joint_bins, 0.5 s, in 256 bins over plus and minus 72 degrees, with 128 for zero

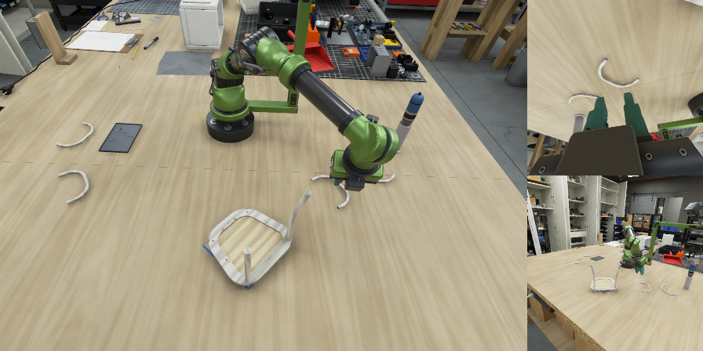R joints -21 51 22 53 -37 118 7, 384 312 161, -44 9 -89, -15 -99 -3, 26. Camera 835 110 656, -68 1 -73, -2 100 3

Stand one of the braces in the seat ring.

126 149 133 125 145 128 139 71
